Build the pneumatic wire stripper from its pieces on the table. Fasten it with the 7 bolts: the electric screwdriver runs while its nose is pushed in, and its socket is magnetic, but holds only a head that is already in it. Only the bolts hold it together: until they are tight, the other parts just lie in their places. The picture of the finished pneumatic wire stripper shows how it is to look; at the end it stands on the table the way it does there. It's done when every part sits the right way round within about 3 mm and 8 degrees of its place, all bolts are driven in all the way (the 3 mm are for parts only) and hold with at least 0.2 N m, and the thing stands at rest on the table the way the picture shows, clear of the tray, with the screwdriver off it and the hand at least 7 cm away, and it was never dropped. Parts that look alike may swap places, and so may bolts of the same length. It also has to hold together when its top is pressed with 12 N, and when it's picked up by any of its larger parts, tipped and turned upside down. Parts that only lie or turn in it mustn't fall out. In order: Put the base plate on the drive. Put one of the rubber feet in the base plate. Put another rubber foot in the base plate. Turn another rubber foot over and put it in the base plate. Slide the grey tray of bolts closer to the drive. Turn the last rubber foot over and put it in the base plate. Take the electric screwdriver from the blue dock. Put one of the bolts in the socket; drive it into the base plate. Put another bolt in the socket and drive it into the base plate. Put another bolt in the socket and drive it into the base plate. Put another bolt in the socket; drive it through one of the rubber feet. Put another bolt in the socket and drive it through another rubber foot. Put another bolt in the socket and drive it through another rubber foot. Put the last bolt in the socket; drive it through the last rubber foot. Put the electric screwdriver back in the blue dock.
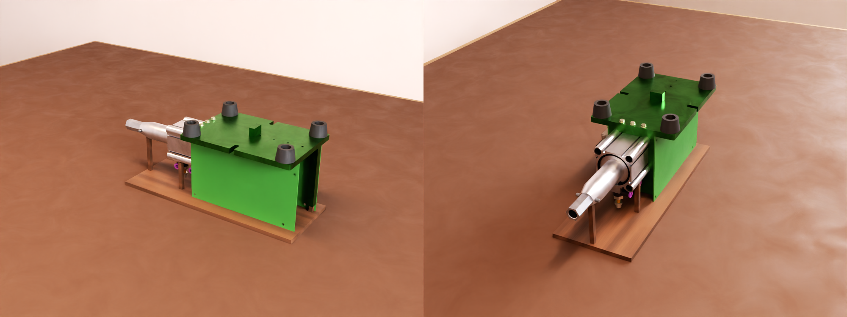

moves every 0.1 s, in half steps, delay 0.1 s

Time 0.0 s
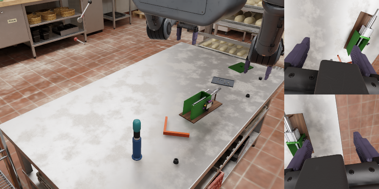C532 R650647534501600500574499433094e609580454 L569628600500600501574501433094e523584526

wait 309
R502496502 L502498502
R505484507 L509492511
R513468513 L520484522
R520446522 L531474533
R527428531 L536468542
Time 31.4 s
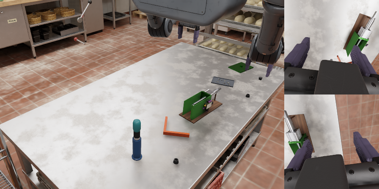C532 R652642536500600500574499433094e610579455 L572626603500600501574501433094e524582528

R530420537 L536468544
R532422538 L532472536
R527430529 L524480523
R522442522 L514488516
R514462516
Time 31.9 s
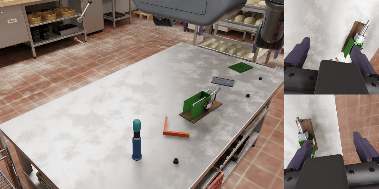C532 R659621545501600500574499433094e616570464 L580619612500600501574501433094e530573539

R511478511 L502498502
R506490505
hold
hold
hold
hold
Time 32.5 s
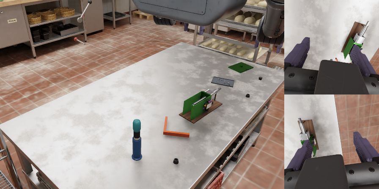C532 R661617547500600500574499433094e618566467 L581618613500600501574501433094e530572541

hold
B501500501
B503500505
B507499513
B512499522
B516499531
B520499538
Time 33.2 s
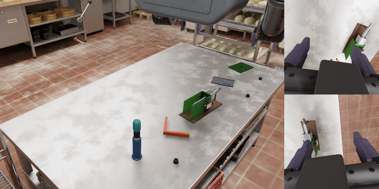C532 R658617558501600500578499438094e620567476 L573618619500600501578501438094e528572543

B525499545
B529499552
B532499558
B534500564
B537500569
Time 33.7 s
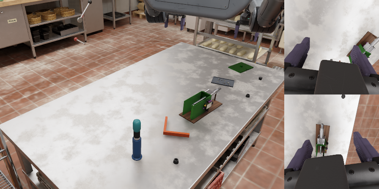C532 R645617589501600500588499453094e623566498 L551618633500600501588501453094e521572550

B539500572
B541499576
B542499579
L498500500 B543500580
B544500580
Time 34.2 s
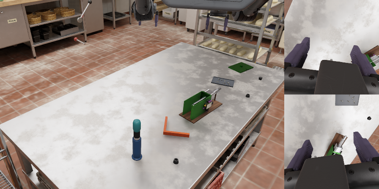C532 R609617636501600500599499483094e616566546 L505618648500600501599501483094e502572560

B544500581
B543500580
B542500578
B540499575
B538499571
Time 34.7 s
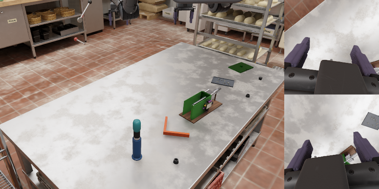C532 R567617665501600500599499511094e601566577 L464618649499600501599501511094e487572563

B536499567
B534500562
B531500556
B527499549
B522499542
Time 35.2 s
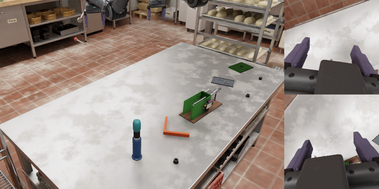C532 R525617681501600500594499535094e578566604 L429618640499600501594501534094e472572562

B518499535
B515499528
B511499519
B506500511
hold
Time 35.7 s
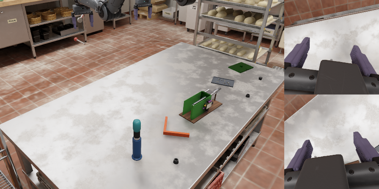C532 R506617685501600500590499545094e565566615 L415618633499600501590501545094e464572560

hold
hold
hold
hold
hold
hold
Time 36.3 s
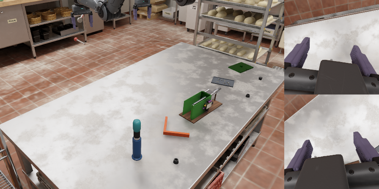C532 R505617684501600500589499545094e564567615 L414618633499600500589501545094e464572560

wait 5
R500506500 L500506500
R500512500e500512500 L500512500e500512500
R500520500e500524500 L500520500e500524500
R500528500e500532500 L500528500e500530500
R500532500e500536500 L500534500e500534500
R500540500e500542500 L500540500e500542500
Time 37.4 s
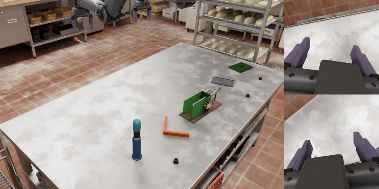C532 R505621684501600500589499545094e564571616 L414623633499600500589501545094e464577560

R500548500e500548500 L500546500e500548500
R500552500e500554500 L500552500e500554500
R500558500e500562500 L500558500e500560502
R500564500e500570500 L502564498e500568504
R500566500e498580502 L500566500e499576508
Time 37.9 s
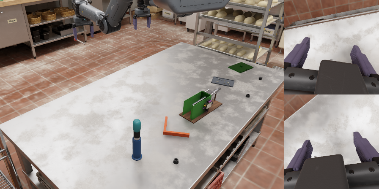C532 R505635684500600501589499545094e564583615 L414637633499600500589501545094e464590559

R500568502e498590504 L500568500e497584512
R500572502e495600506 L500572500e497596514
R498576502e495612508 L500576500e494606517
R498576502e493624507 L500576500e492618519
R496574504e493636511 L500574502e492630521
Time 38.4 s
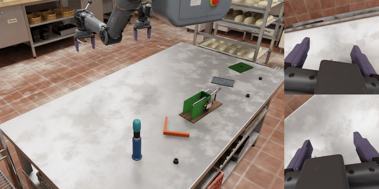C532 R506655684499600502589500545094e565597614 L414656633499600501589501545094e465604557

R494574503e492644515 L498574502e489640523
R493572507e492654519 L498572504e487650525
R493570509e492662521 L498570504e487660527
R493568509e491670523 L498566504e487668527
R491566509e491676525 L498564504e485674529
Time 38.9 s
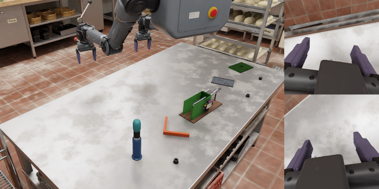C532 R506675683498600503589500545094e565611612 L415677632498600502589501545094e466617556

R491560509e489678527 L498560504e485678531
R489554511e489680527 L497554506e485680531
R489548513e489680529 L497548506e482680532
R489542513e489676529 L495542506e482676532
R491536513e489670529 L495534506e482670532
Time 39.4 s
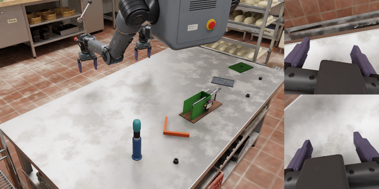C532 R507691683498600504589500545094e565624612 L415693632497600503589501545094e466630556

R491528511e489660529 L495526506e482660532
R489520511e489648529 L495520506e482646532
R489514511e489632527 L497514506e485632531
Re489614527 L498504504e485614529
Re491596523 Le485594529
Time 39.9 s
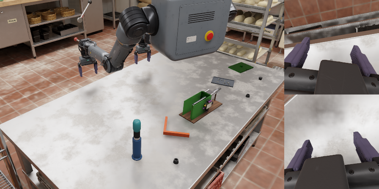C532 R506698683498600503589500545094e565636612 L415700632498600502589501545094e466642556

Re492578521 Le487576527
Re494562517 Le489558523
Re495546513 Le492542521
Re495532508 Le494526517
R498502500 L498502498
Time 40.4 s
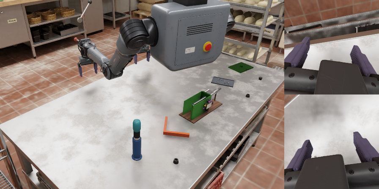C532 R506698684500600501589499545094e564646615 L415700633499600501589501545094e464653558

R500514500e498516500 L500514500e500514504
R500528500e500524500 L502528500e500524500
R502532498e500530500 L502532498e500528500
R502518500 L500518500
hold
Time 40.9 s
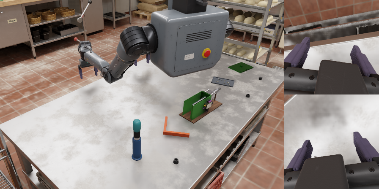C532 R505703684501600500589499545094e564653615 L415704633499600500589501545094e464658560

R498500502
hold
R500502498
hold
hold
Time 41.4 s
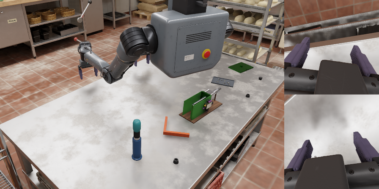C532 R505703684501600500589499545094e564653615 L414705633499600500589501545094e464659560

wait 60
R502500500500500500460
R511500507500506500460
R526500519500514500460
R547498533500524500500
R568498545500532500500
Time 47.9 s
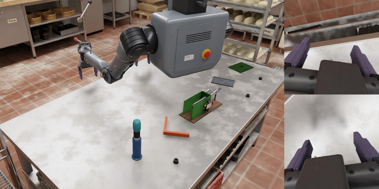C532 R508703686501600500592499540094e565653616 L414705633499600500589501545094e464659560

R581498553500538500460
R587498556500542500460
R587498554500542500473
R587498552500542500500
R589496550500544498500
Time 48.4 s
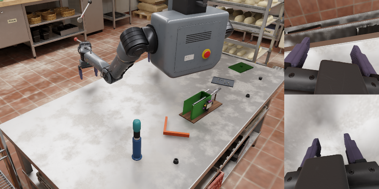C532 R530703700500600500600500505052e574654621 L414705633499600501589501545094e464659560

R592496546500544498500
R594496542500542500500
R596498541500542500500
R599496537500542500500
R599494533500542500500
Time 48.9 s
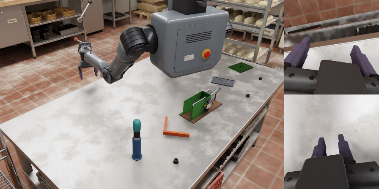C532 R555702712500600499593500464030e583652627 L414705633499600501589501545094e464659560

R599492529500544498500
R600494527500542498500
R600494521500542500500
R601494515500542500500
R601496511500542498500
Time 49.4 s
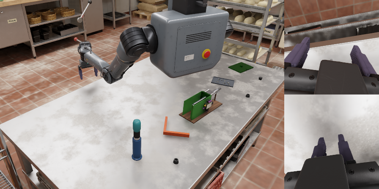C532 R583700720500600499571499429030e594650632 L414705633499600501589501545094e464659560

R602498507500544498500
R602496503500544500500
R605494499500542500500
R605494495500542498500
R603496493500542498500
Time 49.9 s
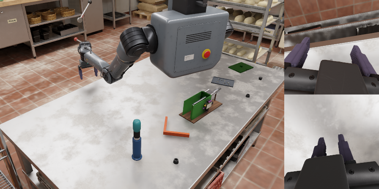C532 R612699721500600499536499407030e606649634 L414705633499600501589501545094e464659560

R600496487500542500500
R600492483500542500500
R601492477500542498500
R600494470500542498500e548506487
R598492468500542500500
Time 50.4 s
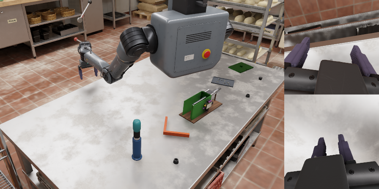C532 R640697717500600499496499400030e618648633 L414705633499600501589501545094e464659560

R598490466500544500500
R594490464500544500500
R591494457500542500500
R591496453500542500500
R590496451498542500500
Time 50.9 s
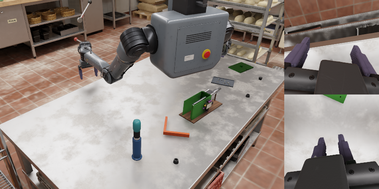C532 R669695706499600500452500412030e633648629 L414705633499600501589501545094e464659560

R588494453498542498500
R586492453500540498500
R577494456500536500500
R566496463498530500500
R547496475498522500500
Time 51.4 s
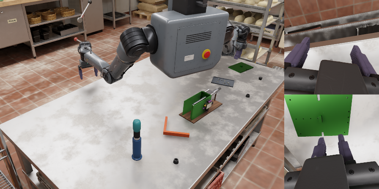C532 R690693694499600500425500434030e642646626 L414705633499600500589501545094e464659560

R530496483500514500500
R513498489500508500500
hold
R500500500
hold
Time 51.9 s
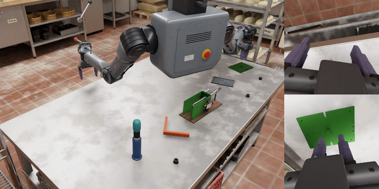C532 R697693690499600500417499444030e646644625 L414705633499600500589501545094e464659560

hold
hold
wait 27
R500510504
R501526508
R501542512
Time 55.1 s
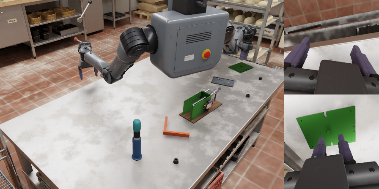C532 R698694690499600500417499444030e645644625 L415705633499600500589501545094e464659560

R500556514500498498500
R500556514
R499546508
R502532504
R502524502
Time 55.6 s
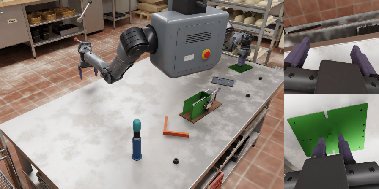C532 R698708693500600499418499443030e642640630 L414705633499600500589501545094e464659560

R500514500
R500506500
hold
hold
hold
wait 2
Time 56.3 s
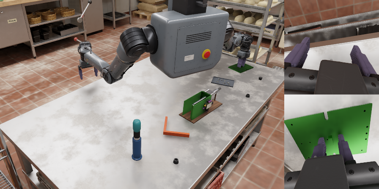C532 R698710693500600500418500443030e642640631 L414705633499600500589501545094e464659560

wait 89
R500500500500500500470
hold
hold
hold
hold
hold
hold
hold
R500494500
R500484500
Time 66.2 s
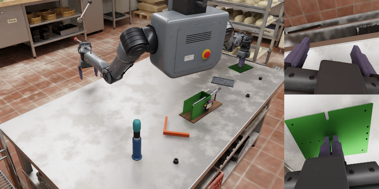C532 R698710694500600500418500443007e642640631 L414705633499600500589501545094e464659560

R502466500
R504448502
R504446502
R502452502
R500462502e509502493
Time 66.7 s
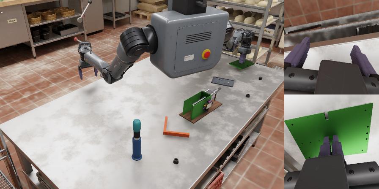C532 R698700693500600500418500443007e643640630 L414705633499600500589501545094e464659560

R500474502
R502484500
hold
hold
hold
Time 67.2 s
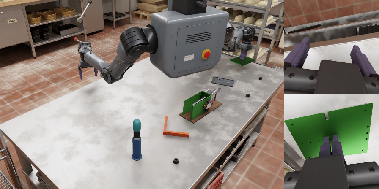C532 R698695694500600500418500443007e644641629 L414705633499600500589501545094e464659560

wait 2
R500494500 L500496500
R500486500e500490500 L500490500e500492500
R500478502e500478502 L502482502e500480500
R502468502e500468502 L502472502e500470500
R502462502e500462500 L500464502e500462498
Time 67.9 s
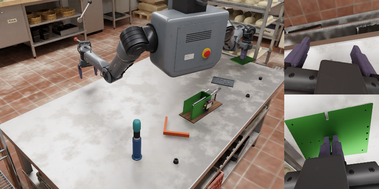C532 R698693693500600500418500443007e644638629 L414703633499600500589501545094e464657560

R502452500e500454500 L500454500e500454498
R500446500e500446500 L500448500e500446500
R500440502e500440500 L500442502e500440500
R500434502e498432498 L502436502e500432496
R502430500e496426496 L502432500e501424492
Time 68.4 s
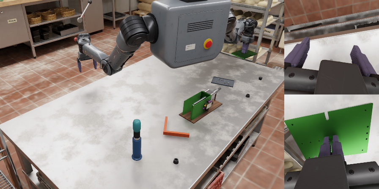C532 R698680694500600500418500443007e644626629 L414689633499600500589501545094e464645561

R502426500e495422491 L502430500e501414488
R500424500e493416487 L502428500e500406482
R500424500e490414483 L502426502e501400474
R500426502e486412478 L502428500e500396464
R502428500e483412474 L502430498e499390458
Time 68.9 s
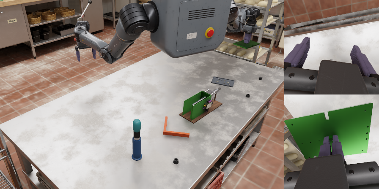C532 R698660694500600500418500443007e646607632 L414670633499600500589501545094e464629565

R500432502e481414470 L502434498e497388451
R500436500e478418465 L502436498e498388443
R500442500e476422463 L502440498e498390439
R502450500e474430461 L504446496e499394436
R502458500e474438459 L504454496e501402434
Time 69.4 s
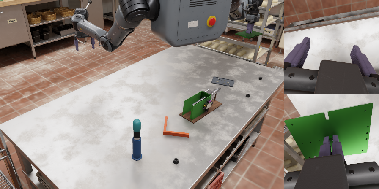C532 R698642694500600500418500443007e647590634 L414652633498600499589502546094e464613568

R500466500e474446459 L504464496e499408434
R500474500e474456461 L502474496e494414439
R500484502e476466461 L502484498e496426443
Re478476465 Le498442447
Re481484470 L504500498e499456456
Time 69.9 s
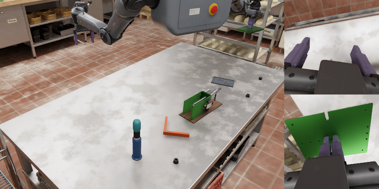C532 R698634694500600499418499443007e646581632 L414644633498600500589502545094e464603565

Re486488476 Le500468466
R500498500e492492485 Le503480476
hold
hold
hold
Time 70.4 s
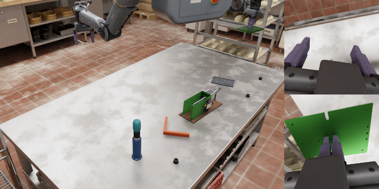C532 R698634694500600499418500443007e644579629 L414644633499600500589501545094e464597560

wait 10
L500500500
hold
hold
hold
hold
hold
hold
hold
R492498499500496500500
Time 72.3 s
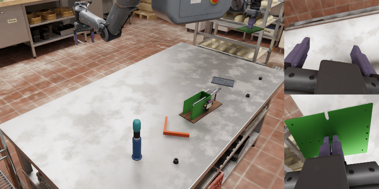C532 R698634694500600500418500443007e644579629 L414644633499600500589501545094e464598560

R476502495500490500500
R457506491500482500500
R435510485500470502500
R420512479500462502500
R410516476498460500500
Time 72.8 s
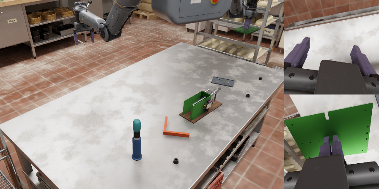C532 R689635692500600500427500432007e642588623 L414644633499600500589501545094e464598560

R406518476498458500500
R406518478500458502500
R406516478500458502500
R406514476498456500500
R404514478498456500500
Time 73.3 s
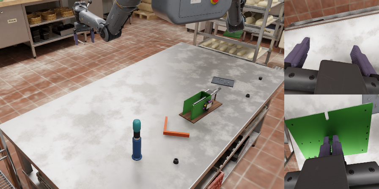C532 R663640685500600500459500409007e637602608 L414644633499600500589501545094e464598560

R404516480500458502500
R406518480500458502500
R406520478500458500500
R406520478500456500500
R406518478500456502500
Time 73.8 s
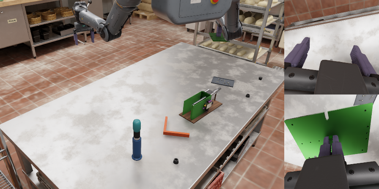C532 R637645679500600500499500400007e631610597 L414644633499600500589501545094e464598560

R406516478500458502500
R406516478500458500500
R404518478498458500500
R404516480498458500500
R406514480500458500500
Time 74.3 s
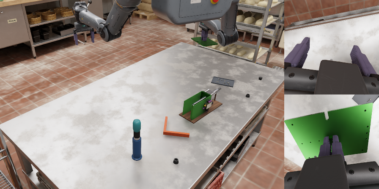C532 R611651672500600499540499408007e623615590 L414644633499600500589501545094e464598560

R406514476500458502500
R408514476500458502500
R408514478500458500500
R408514478500458500500
R406514478500458502500
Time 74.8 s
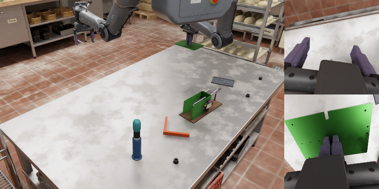C532 R585656666501600499573499432007e615617587 L414644633499600500589501545094e464598560

R404514478500458502500
R404514476500458500500
R406512476502458500500
R408514476500456500500
R408514476500458500500
